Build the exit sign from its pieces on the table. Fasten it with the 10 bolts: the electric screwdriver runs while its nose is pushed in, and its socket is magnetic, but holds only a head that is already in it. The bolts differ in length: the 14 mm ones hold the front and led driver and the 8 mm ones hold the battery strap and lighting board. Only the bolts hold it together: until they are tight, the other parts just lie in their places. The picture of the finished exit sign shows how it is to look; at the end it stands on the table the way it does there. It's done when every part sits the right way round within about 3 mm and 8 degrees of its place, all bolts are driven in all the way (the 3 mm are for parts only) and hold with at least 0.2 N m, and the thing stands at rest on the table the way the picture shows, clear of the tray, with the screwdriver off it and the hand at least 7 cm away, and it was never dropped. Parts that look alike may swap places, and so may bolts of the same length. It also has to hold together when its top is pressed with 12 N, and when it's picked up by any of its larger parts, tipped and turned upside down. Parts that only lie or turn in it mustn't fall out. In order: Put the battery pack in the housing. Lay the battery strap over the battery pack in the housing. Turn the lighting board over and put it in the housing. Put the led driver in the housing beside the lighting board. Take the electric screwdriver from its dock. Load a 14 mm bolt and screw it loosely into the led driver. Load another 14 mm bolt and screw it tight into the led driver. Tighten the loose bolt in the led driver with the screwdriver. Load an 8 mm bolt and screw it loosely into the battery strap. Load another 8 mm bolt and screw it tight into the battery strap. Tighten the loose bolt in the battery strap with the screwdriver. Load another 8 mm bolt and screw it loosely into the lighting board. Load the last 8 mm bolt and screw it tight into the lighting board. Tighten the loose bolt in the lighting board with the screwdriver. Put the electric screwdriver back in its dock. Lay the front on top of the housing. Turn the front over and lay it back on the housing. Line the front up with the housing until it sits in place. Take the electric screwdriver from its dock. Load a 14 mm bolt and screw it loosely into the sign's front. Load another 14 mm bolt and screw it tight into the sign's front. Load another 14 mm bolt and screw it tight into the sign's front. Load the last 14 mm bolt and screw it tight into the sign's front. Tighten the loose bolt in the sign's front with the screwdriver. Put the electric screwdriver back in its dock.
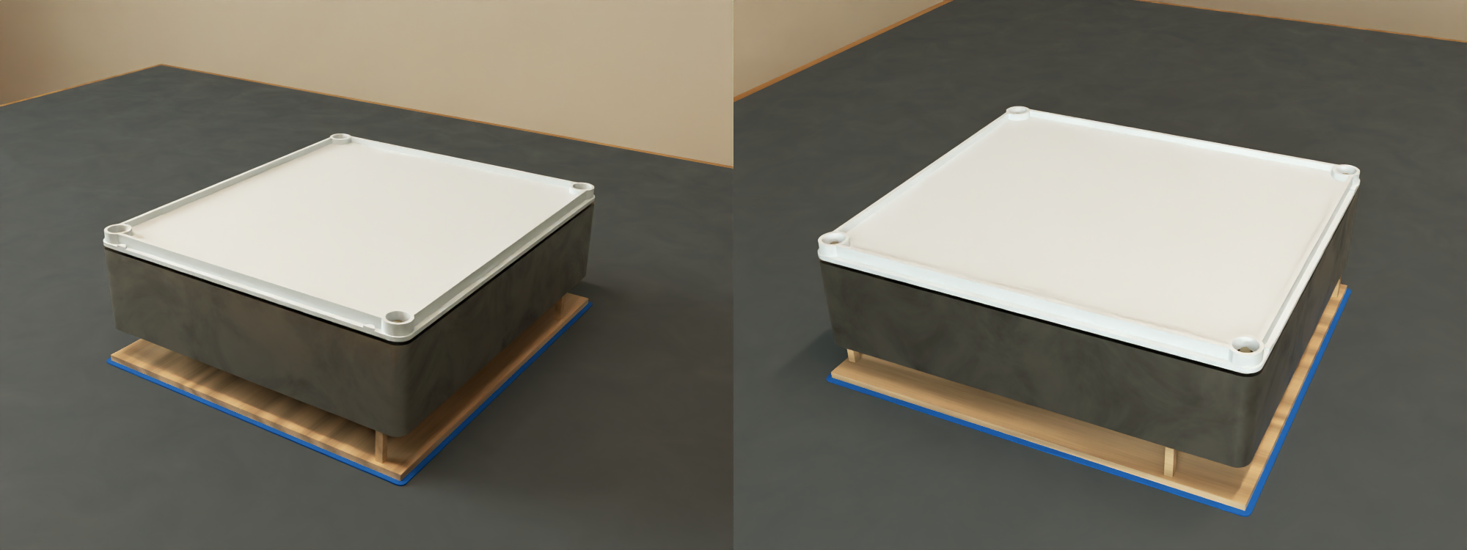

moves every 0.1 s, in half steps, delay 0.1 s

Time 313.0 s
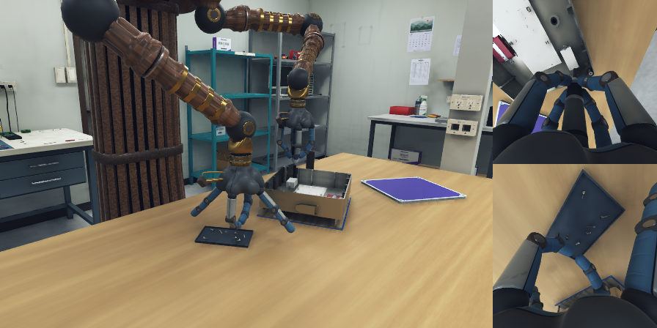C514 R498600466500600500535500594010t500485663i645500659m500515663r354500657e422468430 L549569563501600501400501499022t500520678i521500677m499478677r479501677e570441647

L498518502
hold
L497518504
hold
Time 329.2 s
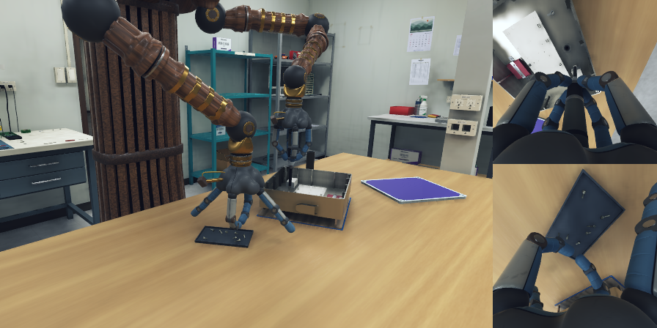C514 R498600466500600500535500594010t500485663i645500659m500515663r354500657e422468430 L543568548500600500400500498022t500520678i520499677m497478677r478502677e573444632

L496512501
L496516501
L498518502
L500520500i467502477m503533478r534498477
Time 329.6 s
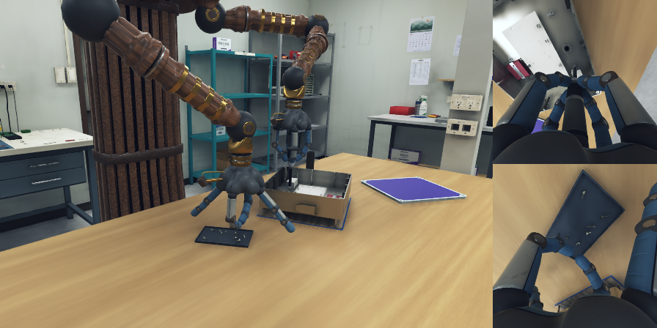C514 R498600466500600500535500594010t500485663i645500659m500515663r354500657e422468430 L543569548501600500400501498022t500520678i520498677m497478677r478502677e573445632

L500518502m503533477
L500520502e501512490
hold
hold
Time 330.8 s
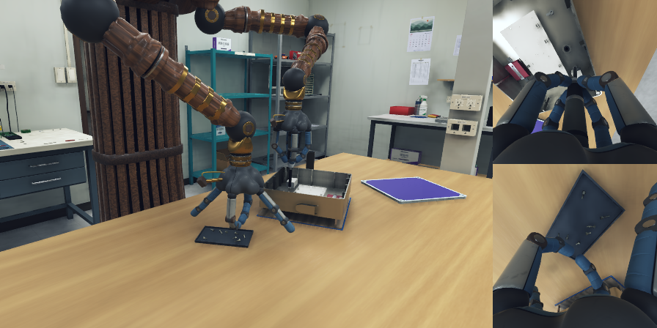C514 R498600466500600500535500594010t500485663i645500659m500515663r354500657e422468430 L543570547501600501400501498022t500520678i520499677m497478677r478502677e573445631

L497520504
hold
hold
L500520502
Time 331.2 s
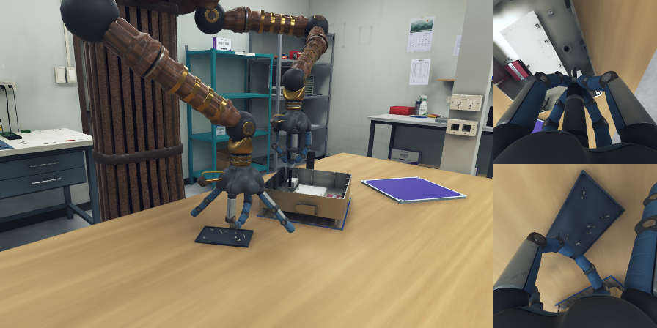C514 R498600466500600500535500594010t500485663i645500659m500515663r354500657e422468430 L543570547501600500400501498022t500520678i520499677m497478677r478502677e573446631

hold
hold
hold
hold
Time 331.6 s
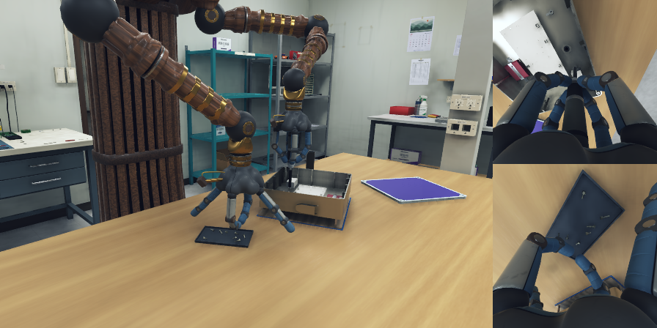C514 R498600466500600500535500594010t500485663i645500659m500515663r354500657e422468430 L543570547501600500400501498022t500520678i520499677m497478677r478502677e573446631

hold
hold
hold
hold
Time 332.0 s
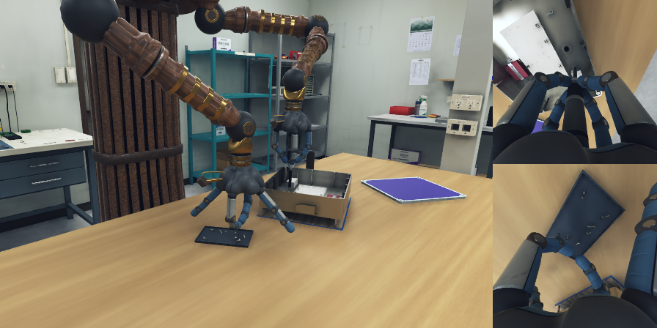C514 R498600466500600500535500594010t500485663i645500659m500515663r354500657e422468430 L543570547500600500400500498022t500520678i520497677m495478677r478503677e573446631

hold
hold
L498518502
hold
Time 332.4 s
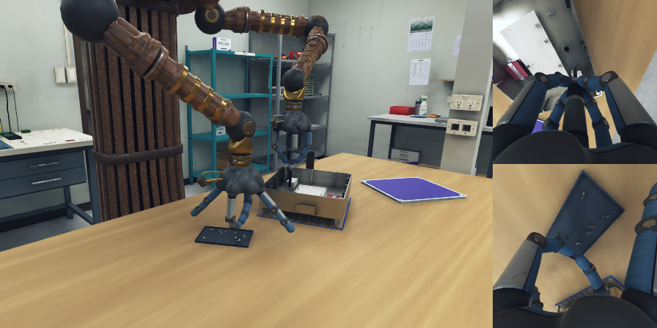C514 R498600466500600500535500594010t500485663i645500659m500515663r354500657e422468430 L543570547501600500400501498022t500520678i520498677m496478677r478503677e573446631

hold
hold
hold
hold
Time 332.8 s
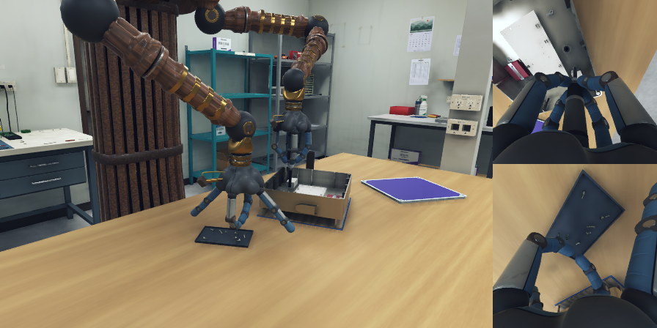C514 R498600466500600500535500594010t500485663i645500659m500515663r354500657e422468430 L543570547501600500400501498022t500520678i520498677m496478677r478503677e573446631

hold
hold
hold
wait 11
L497516504
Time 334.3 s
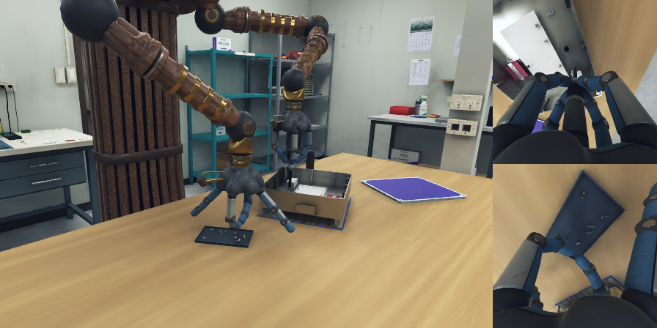C514 R498600466500600500535500594010t500485663i645500659m500515663r354500657e422468430 L543570547501600500400501498022t500520678i520498677m496478677r478503677e573446631

L499510504
L500504502
L500498500
L498490500
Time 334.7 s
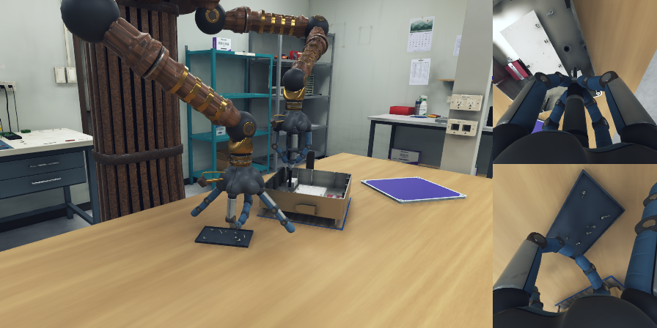C514 R498600466500600500535500594010t500485663i645500659m500515663r354500657e422468430 L543570547500600500400500498022t500520678i520498677m497478677r478503677e573446632

L498486502
L496484501e501488496
L496474501
L496474501
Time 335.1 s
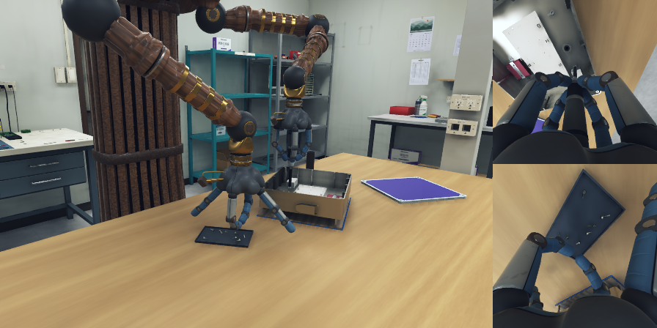C514 R499600466500600500535500594010t500485663i645500659m500515663r354500657e422467430 L543567548500600500400500498022t500520678i520499677m497478677r478502677e573444632

L496482499i467501476
L498486500
L498492500
hold
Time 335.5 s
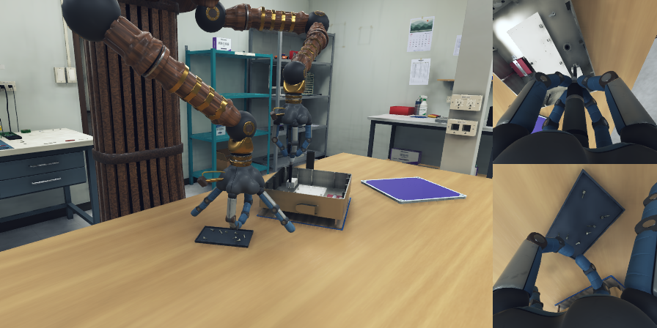C514 R498600466500600500535500594010t500485663i645500659m500515663r354500657e422467430 L543564548501600500400501498022t500520678i520498677m497478677r478502677e573441633

hold
Lm502533477
hold
Lr534498476
hold
hold
hold
hold
hold
hold
hold
Lr534499476
hold
hold
hold
hold
hold
hold
hold
hold
Li467501476
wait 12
Li467500476
hold
hold
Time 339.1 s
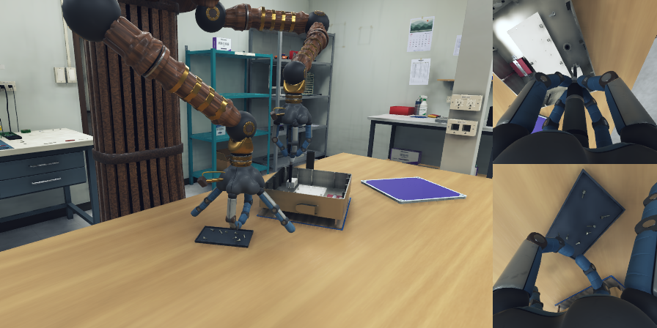C514 R498600466500600500535500594010t500485663i645500659m500515663r354500657e422467430 L543564548501600500400501498022t500520678i520498677m497478677r478503677e573441633

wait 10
Li467501476
hold
R496504501
R492508503500498500500
R487514504
R485518504500498500500
